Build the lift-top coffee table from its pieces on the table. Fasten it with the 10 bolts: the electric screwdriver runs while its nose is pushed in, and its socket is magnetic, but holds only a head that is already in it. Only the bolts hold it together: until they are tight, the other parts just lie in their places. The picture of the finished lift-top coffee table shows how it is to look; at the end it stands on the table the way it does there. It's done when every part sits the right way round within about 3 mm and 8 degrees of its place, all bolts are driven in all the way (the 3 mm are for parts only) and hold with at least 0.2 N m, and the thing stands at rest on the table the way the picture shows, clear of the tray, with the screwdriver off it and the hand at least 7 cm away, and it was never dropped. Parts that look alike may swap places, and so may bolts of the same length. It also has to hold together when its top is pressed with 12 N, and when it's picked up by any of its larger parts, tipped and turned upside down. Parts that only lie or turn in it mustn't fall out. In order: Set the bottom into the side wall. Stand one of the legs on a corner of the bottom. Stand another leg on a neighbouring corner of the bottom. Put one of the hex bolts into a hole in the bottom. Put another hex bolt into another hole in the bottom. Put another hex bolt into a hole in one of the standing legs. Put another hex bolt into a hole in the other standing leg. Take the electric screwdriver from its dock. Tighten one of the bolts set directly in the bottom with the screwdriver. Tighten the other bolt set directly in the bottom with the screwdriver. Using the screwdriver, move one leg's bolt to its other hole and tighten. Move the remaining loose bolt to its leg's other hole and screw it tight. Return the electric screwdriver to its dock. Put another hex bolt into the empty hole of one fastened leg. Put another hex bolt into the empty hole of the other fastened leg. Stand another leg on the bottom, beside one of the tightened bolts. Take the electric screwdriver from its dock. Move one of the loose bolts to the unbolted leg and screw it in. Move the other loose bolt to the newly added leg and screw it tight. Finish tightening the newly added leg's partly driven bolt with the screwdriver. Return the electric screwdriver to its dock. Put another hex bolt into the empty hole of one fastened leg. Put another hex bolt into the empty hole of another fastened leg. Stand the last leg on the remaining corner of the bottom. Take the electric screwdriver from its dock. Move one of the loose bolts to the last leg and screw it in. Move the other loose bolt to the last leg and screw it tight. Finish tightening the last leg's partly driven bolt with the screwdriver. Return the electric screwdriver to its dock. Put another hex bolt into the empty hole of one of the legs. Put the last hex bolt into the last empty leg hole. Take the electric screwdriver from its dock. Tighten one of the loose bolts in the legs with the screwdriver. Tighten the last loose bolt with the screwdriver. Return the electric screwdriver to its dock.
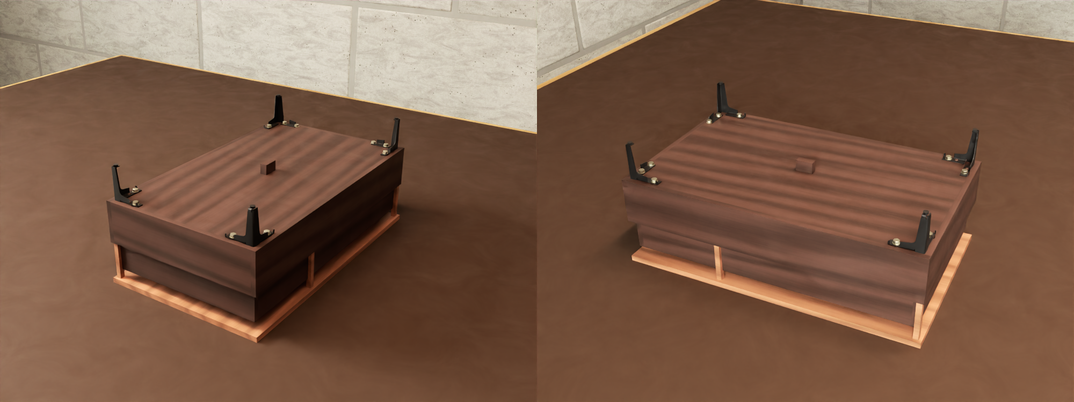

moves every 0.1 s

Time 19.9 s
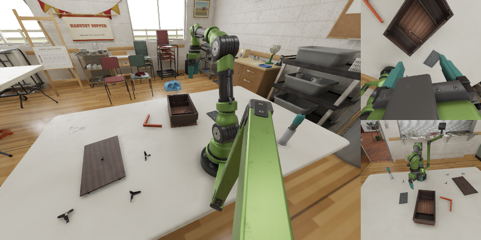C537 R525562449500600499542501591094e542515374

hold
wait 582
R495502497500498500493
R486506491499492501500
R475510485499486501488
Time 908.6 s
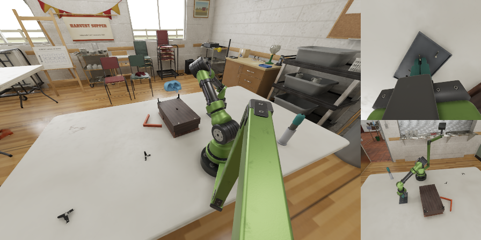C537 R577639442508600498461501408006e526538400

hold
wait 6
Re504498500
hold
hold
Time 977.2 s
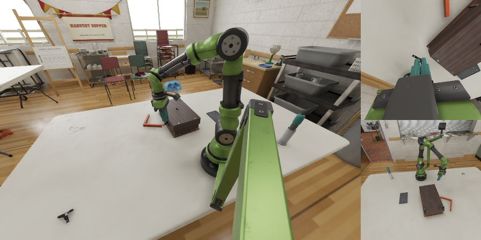C537 R486599383512599500524497597006e541510348

R533488525500533500500
R533489524500533500500
R534491523500533500500
R534493523500532500500
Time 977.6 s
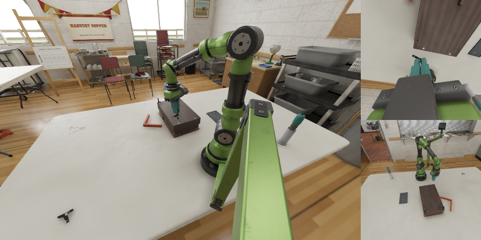C537 R501594394510599494568497573006e548509348

R533496522500532500500
R533499521500533500500
R533501519500533500500
R532502518499533500500
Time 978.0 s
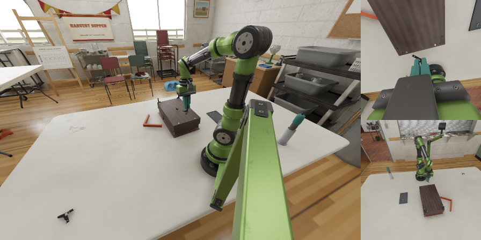C537 R515593403505599490595498532006e552509347

R532506518499533501500
R532510518499533501500
R532514516499531500500
R529516513499527500500
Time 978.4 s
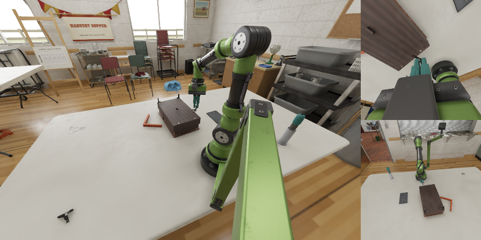C537 R529597410499599487599499484006e551509349

R519519508500518500500
R508522504500508500500
R501515501500502500500
R500505500
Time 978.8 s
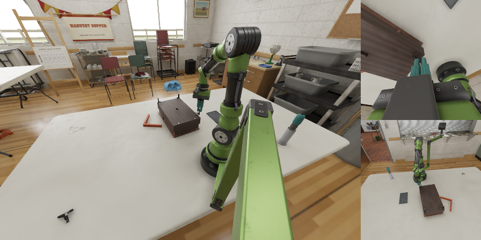C537 R534605412496599487594499467006e547509353

hold
hold
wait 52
R500501500
R500505501
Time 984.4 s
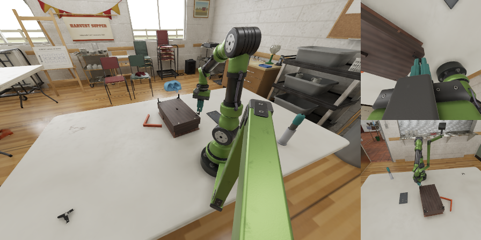C537 R534605412496599487594499467006e547509353

R501509501500501500500
R501509501
R501508500
R500505500
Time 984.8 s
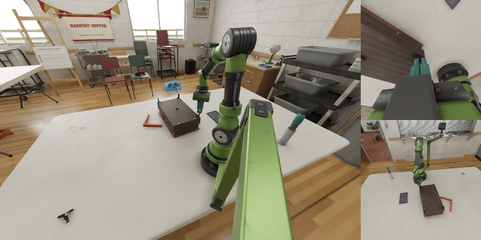C537 R535609412496599487594499466006e545510355

hold
hold
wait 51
R500501500
hold
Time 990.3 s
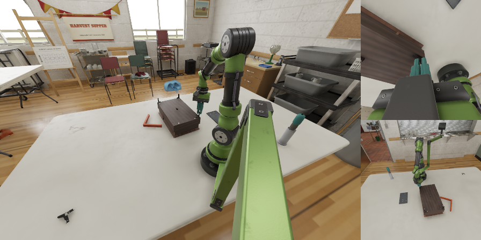C537 R534609412496599487594499466006e545510355

R500502500500499500500
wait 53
R500500500500500500515
R500500500500500500506
hold
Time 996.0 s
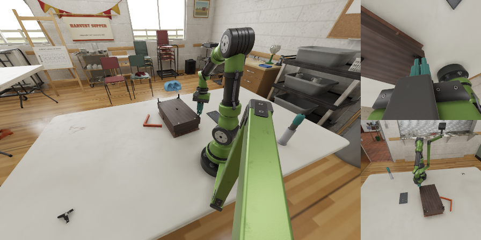C537 R534610412496599487594499467006e544510356

hold
hold
hold
hold
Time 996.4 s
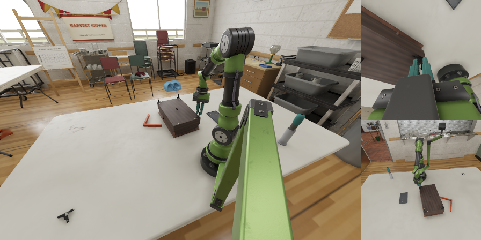C537 R534610412496599487594499467012e544510356

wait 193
R500499500
R500490501
R501480502500500500503
R506471502501500499500
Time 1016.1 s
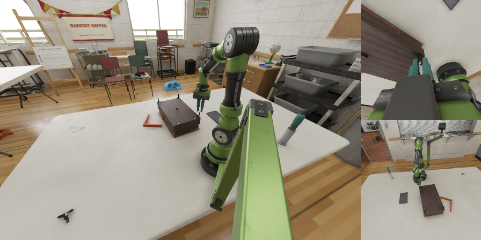C537 R535604413496599487595499467012e546510354

R514466502503501499511
R523463501505501499500
R531461500506502498500
R535462499507502497500
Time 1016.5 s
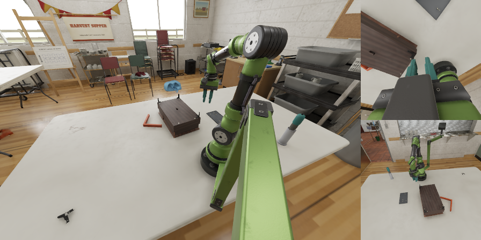C537 R546588413498600496594500465023e558509343

R538465498508503496511
R541468498508504496500
R544471499507504496511
R546475498507504496500
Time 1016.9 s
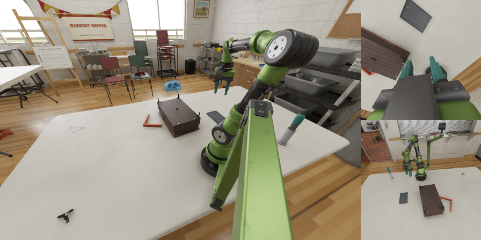C537 R561575412503600506592500461045e567512332

R547479495507505496500
R548482492507506496500
R550484490507507496510
R551487489507508496500
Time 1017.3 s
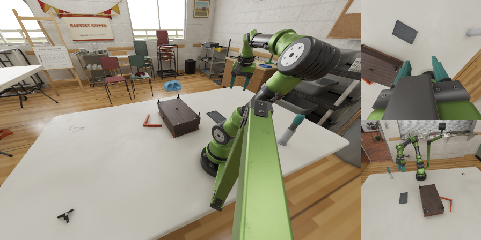C537 R585566408510598518587500451055e571515322

R550490487506508495511
R550495485505509496500
R549498484505509496500
R549501483505509497500
